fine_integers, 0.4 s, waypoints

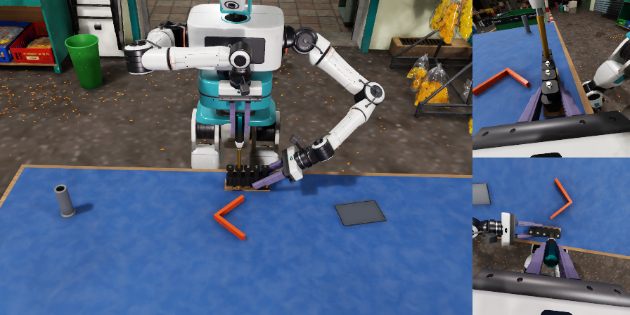R 375 27 250, 0 0 -100, 3 -100 0, 30. L 375 90 28, 3 -84 -55, -100 -3 0, 41. Base. Camera 1529 54 1082, -77 -2 -64, -4 100 1
37515,2667,25038,-31387,-501,12,2973,37475,8991,2818,16505,-15984,8937,4078,0,0,0

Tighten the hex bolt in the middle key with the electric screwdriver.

37453,3264,26856,-31350,-502,35,45,37436,8971,2841,16471,-16037,8944,60,3,0,-2
